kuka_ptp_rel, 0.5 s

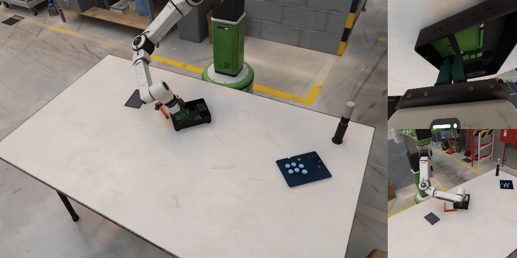R joints 41 58 -97 79 -93 76 93, 753 148 810, -26 38 -89, -83 -56 0, 10. Torso joints 461. Base. Camera 1657 813 1897, -57 -39 -73, -49 87 -9

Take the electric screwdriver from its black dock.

PTP_REL {A1 0.28, A2 0.72, A3 0.27, A4 1.34, A5 0.36, A6 0.58, A7 1.02}
